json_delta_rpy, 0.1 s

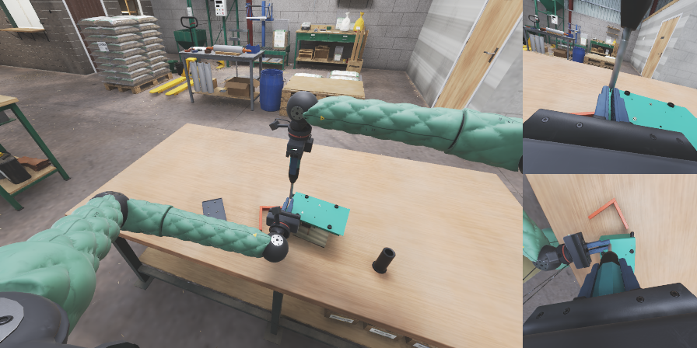R 735 106 317, 1 1 -100, 100 -1 1, 34. L 727 108 157, 100 -1 -2, -1 -100 0, 6. Base. Camera 147 30 761, 74 24 -63, 31 -95 0

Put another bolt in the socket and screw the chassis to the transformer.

{"right": {"grip": 0.00}, "left": {"grip": 0.10}}
